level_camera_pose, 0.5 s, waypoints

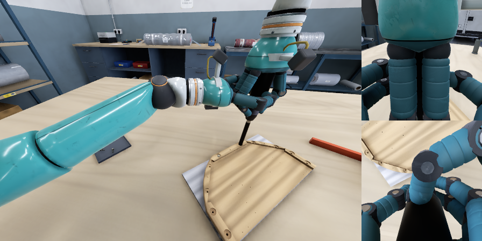R 183 152 262, 3 100 -6, -100 3 -6, 20, tips 0 -18 145, 12 19 146, -12 18 146. L 191 108 263, 100 0 6, 6 0 -100, 29, tips 0 24 129, 12 -22 130, -12 -21 130. Base. Head 12 36. Camera 298, 0 59 81, 100 0 0
R546538315503600494400503494020t500500500i500500500m500500500 L548527316600500506506500400029t500500500i500500500m500500500 B500500500 E500500

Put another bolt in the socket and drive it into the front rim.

R546539316503600494400503494005t500512496i500487495m500491497 L548527316600500506506500400014t500492497i500507497m500509496
